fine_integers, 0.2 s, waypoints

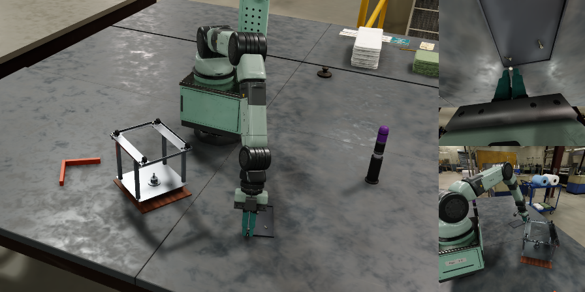R 531 320 27, 33 10 -94, -31 95 -1, 9. Camera 1627 648 1026, -79 -31 -53, -39 92 4
53080,31952,2719,-4452,27544,596,906

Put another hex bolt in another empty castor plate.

52684,31728,3102,-4011,24623,1295,953
